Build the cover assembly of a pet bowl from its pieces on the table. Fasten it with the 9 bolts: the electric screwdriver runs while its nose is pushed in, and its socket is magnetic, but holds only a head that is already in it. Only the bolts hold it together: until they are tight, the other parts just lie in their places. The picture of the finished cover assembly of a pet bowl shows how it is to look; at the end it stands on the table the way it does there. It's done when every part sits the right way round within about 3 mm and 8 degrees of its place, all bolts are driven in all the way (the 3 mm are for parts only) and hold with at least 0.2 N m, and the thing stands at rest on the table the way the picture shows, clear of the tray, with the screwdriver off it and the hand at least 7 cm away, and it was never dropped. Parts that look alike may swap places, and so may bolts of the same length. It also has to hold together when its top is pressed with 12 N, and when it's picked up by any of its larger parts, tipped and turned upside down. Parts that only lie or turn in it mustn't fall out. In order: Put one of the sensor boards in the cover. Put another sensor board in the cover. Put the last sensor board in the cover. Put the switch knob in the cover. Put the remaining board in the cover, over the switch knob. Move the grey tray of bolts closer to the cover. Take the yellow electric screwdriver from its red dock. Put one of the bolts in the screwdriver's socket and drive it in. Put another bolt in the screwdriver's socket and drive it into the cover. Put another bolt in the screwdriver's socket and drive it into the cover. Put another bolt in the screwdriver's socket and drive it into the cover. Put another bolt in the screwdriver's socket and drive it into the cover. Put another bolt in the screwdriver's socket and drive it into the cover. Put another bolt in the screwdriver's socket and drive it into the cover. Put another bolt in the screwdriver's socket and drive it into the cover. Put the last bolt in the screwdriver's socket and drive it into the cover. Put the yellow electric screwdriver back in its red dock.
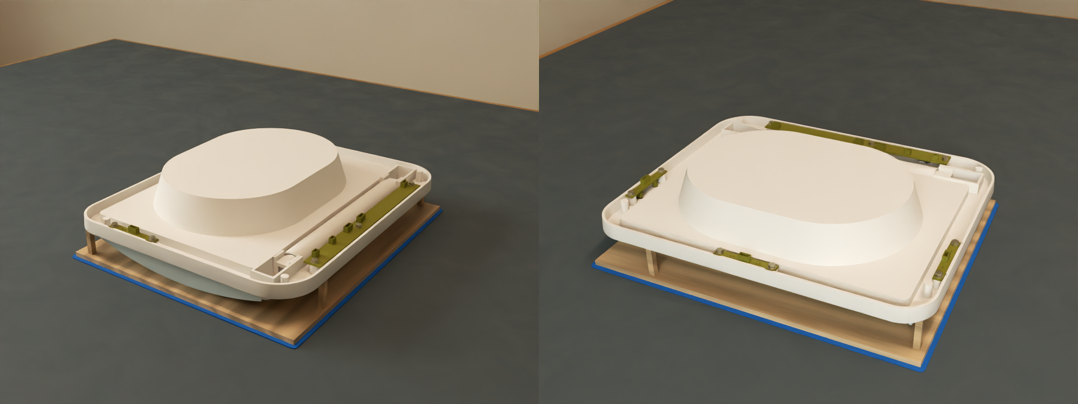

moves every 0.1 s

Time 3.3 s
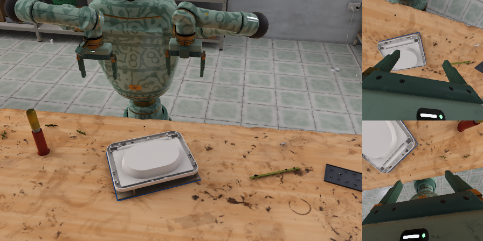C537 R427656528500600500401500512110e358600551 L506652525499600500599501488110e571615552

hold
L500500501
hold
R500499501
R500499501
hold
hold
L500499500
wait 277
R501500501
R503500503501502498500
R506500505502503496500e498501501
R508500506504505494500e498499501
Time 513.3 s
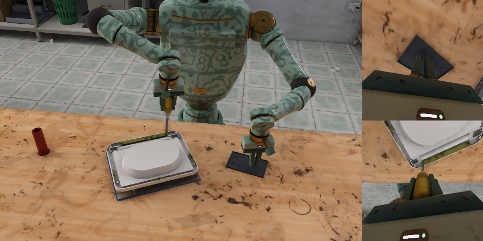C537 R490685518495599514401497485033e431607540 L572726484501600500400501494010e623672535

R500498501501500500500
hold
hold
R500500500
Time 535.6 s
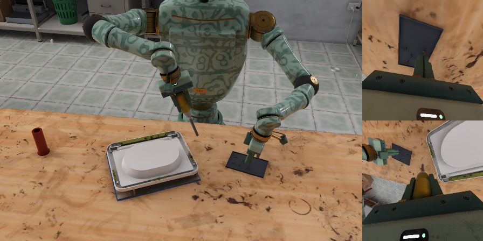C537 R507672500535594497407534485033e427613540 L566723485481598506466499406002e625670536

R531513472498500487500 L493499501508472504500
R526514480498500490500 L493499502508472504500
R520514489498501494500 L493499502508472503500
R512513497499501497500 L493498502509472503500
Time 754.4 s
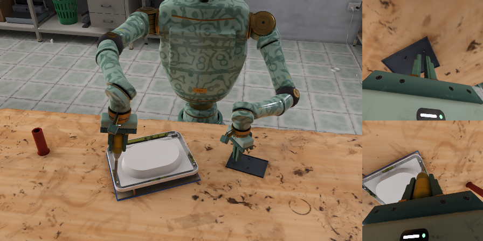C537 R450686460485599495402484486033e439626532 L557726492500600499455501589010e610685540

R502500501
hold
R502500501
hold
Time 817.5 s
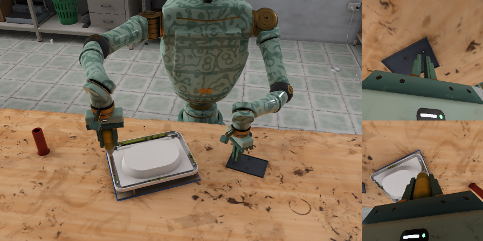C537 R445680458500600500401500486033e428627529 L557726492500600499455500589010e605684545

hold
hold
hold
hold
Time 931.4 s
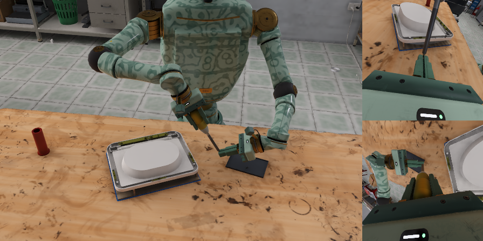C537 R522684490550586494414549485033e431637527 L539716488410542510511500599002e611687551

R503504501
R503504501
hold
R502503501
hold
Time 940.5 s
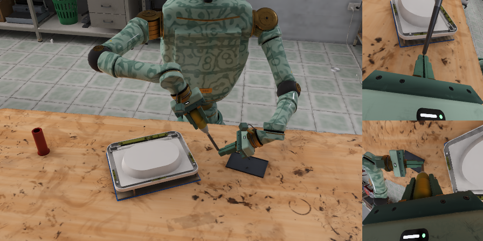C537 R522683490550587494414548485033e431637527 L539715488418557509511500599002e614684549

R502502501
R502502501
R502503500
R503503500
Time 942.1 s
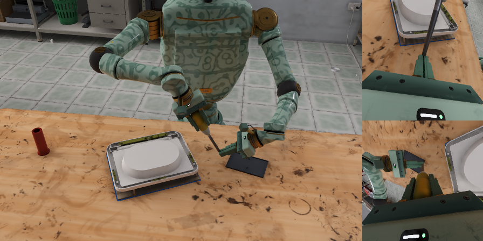C537 R523685490550587494414548485033e432638527 L540716488419557509511500599001e614684549

R500499501
R499498501
hold
R500499501
hold
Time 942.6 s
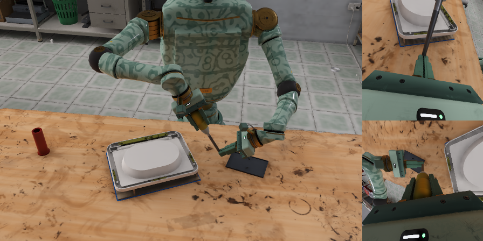C537 R523684490550587494414548485033e431637527 L539715488418557509511500599001e614684549

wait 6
R500499501
R499498501 L499499501500500500514
R499497501 L499499501500500500510
hold
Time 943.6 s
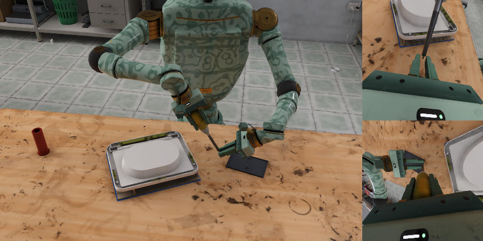C537 R522684490550586494414549485033e431637527 L539715488418557509511500599011e614684549

L501500500
hold
hold
hold
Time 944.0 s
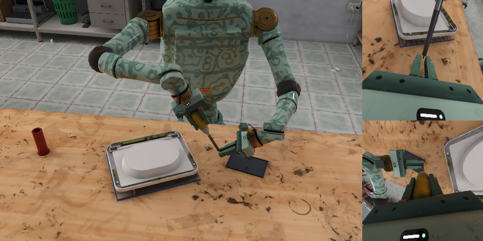C537 R522684490550586494414549485033e431637527 L539715488418557509511500599011e614684549

hold
R499498501
R498496501
R498494501
R497493501
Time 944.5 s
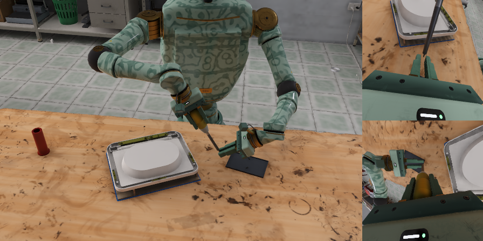C537 R522683490550586494414549485033e430637527 L539715488418557509511500599011e614684549

R496492501
R496492501
R496492500
R496493500
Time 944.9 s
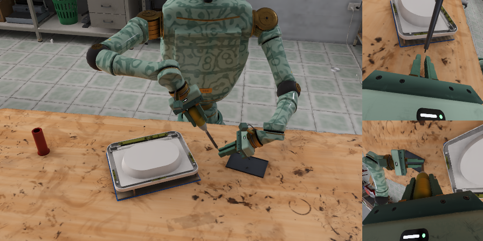C537 R520680490550586494414549485033e429635528 L539715488418557509511500599011e614684549

R497494501
hold
hold
hold
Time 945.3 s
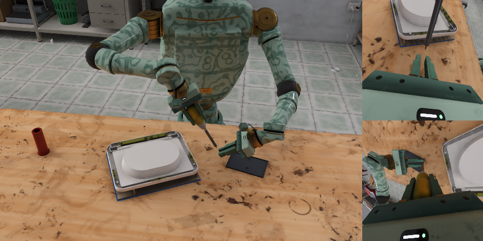C537 R519679490550586494414549485033e429635528 L539715488418557509511500599011e614684549

hold
hold
hold
hold
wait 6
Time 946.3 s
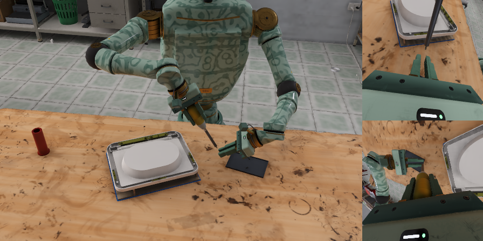C537 R519679490550586494414549485033e429635528 L539715488418557509511500599011e614684549

hold
hold
hold
hold
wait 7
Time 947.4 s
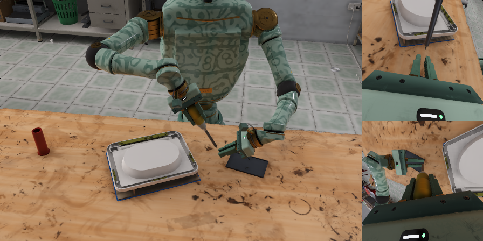C537 R519679490550586494414549485033e429635528 L539715488418557509511500599011e614684549

hold
hold
hold
hold
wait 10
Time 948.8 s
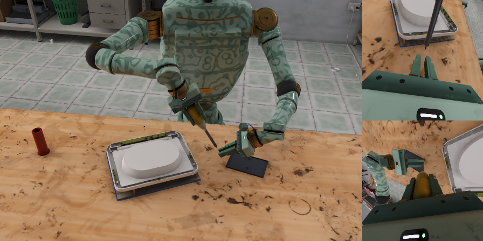C537 R519679490550586494414549485033e429635528 L539715488418557509511500599011e614684549

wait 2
R498497501 L502498501
R496494500500500501500 L505497500
R489489497499500504500 L509494499497503500500
R480484492498501507500 L512492499493506499500
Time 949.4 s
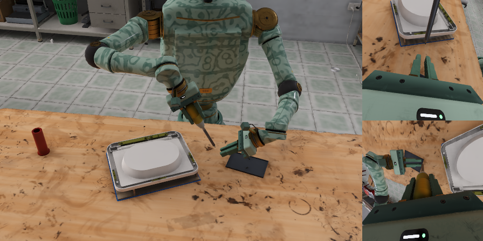C537 R517676489548588494413546484033e428633529 L541714488418557510513502599011e615683549

R472484484497501510500 L511494499487511497500
R466486477497501513500 L509497500482516496503
R464493472497501515500 L508500501480519495500
R464501469497502516500 L508501500480520495497
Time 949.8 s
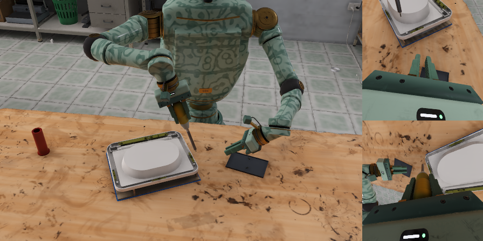C537 R503672480531595489406529484033e428625529 L546713487424564512535524590014e616681547

R466510469497502516500 L507501500480521495500
R468517471497501515500 L507502501480521495500
R476521479498501512500 L508501500480522495500
R484521487498501509500 L508501500481523495500
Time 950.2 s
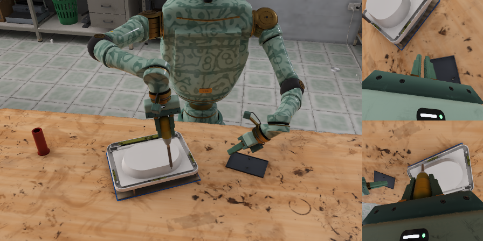C537 R490679468510599486401508486033e433626526 L549713487434574514563545563009e615679545

R491516494 L507501500482523496500
R497509498500500502500 L507502501482524496500
R499503500 L507502500483524495500
L507502500483524495500e494500497
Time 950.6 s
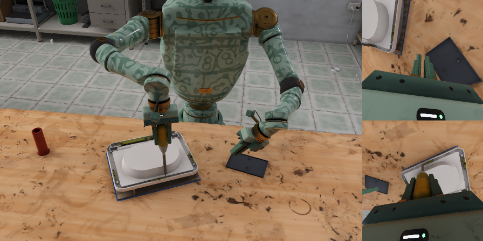C537 R488684466505599485401503486033e434628525 L552714487445582515583552523009e614678543

L506502500484525495500
L506502500485525495500
L507503499486525495500
L507504500486526495500
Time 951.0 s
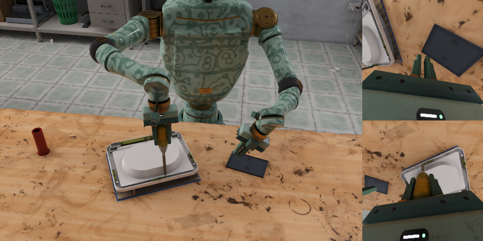C537 R488684466505599485401503486033e434628525 L555716486457589514586546478009e612677542

L507503500487526495500
L506503500488527494500
L506503499488527494500
L507504499489527494500
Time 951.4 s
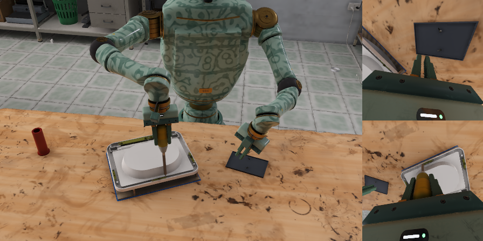C537 R488684466505599485401503486033e434628525 L558718486470595511571531437009e611677542

L507504499490527494500e495503500
L506504500491528493500
L506505500491528493500
L506505499492528493500
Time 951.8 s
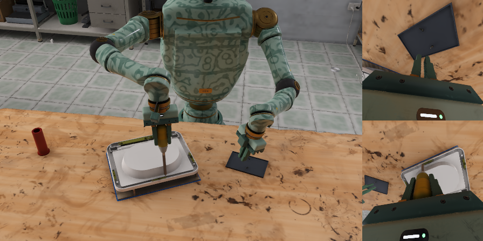C537 R488684466505599485401503486033e434628525 L560719486482598508544516412009e609678541

L506506499493527493500
L506506499494527492500
L505507500495524493500
L504509499496519495500
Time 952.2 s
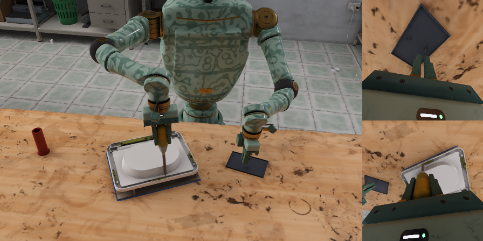C537 R488684466505599485401503486033e434628525 L563723485496600503502503400009e608678541

L502510500498512496500
L501509501499506498500
L500505501
hold
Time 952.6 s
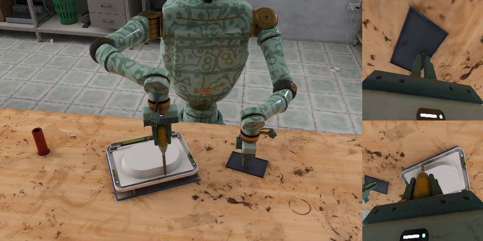C537 R488684466505599485401503486033e434628525 L564727485500600501489501401009e607680542

hold
hold
hold
hold
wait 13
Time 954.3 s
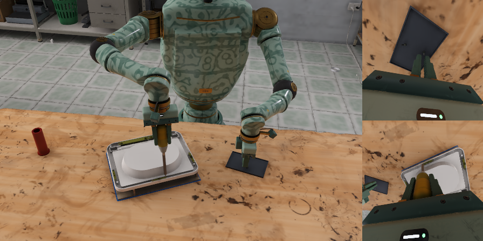C537 R488684466505599485401503486033e434628525 L564727485500600501490501401009e607680542

hold
hold
hold
hold
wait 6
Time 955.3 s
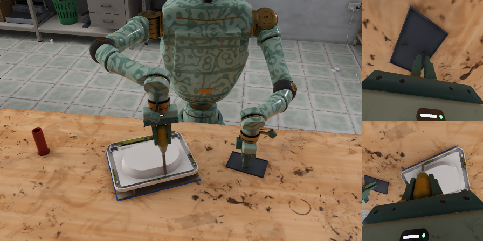C537 R488684466505599485401503486033e434628525 L564727485500600501490501401009e607680542

hold
hold
hold
hold
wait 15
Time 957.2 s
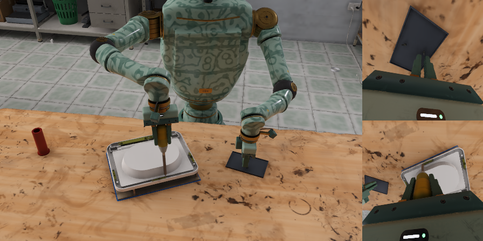C537 R488684466505599485401503486033e434628525 L564727485500600501490501401009e607680542

R501500501
R501501501
hold
R500500501
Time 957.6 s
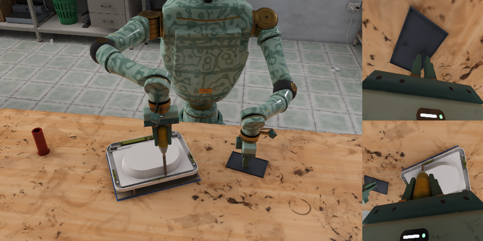C537 R488685466505599485401503486033e434628525 L564727485500600501490501401009e607680542

R500501501
hold
R500500501
R500500501
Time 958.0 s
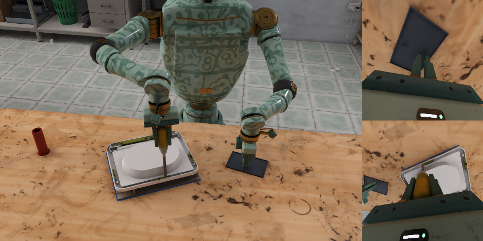C537 R488686466505599485401503486033e434629525 L564727485500600501490501401009e607680542

R500500500
R499500500
R500500501499500500500
R500499501500500500500
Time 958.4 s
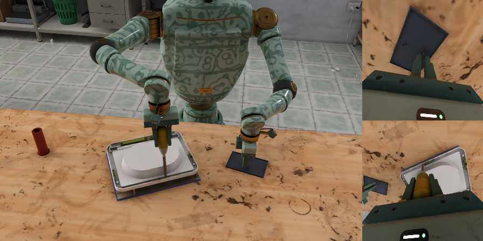C537 R488686466505599485401503486033e434629525 L564727485500600501490501401009e607680542

hold
R500498500500500500500
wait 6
R500499501
R500499502
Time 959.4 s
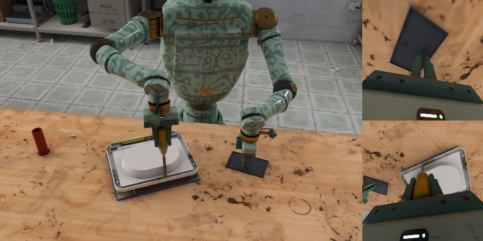C537 R488686466505599485401503486033e434629525 L564727485500600501490501401009e607680542

R500500502
R500500502
hold
hold
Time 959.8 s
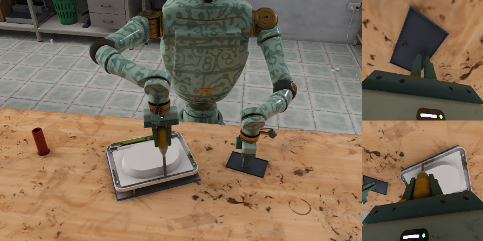C537 R488686466505599485401503486033e434629525 L564727485500600501490501401009e607680542

R500498501
R500498502
hold
hold
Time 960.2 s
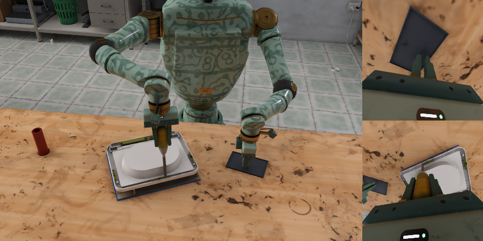C537 R488686467505599485401503486033e433629526 L564727485500600501490501401009e607680542

R500498502
hold
hold
R500499501501500500500
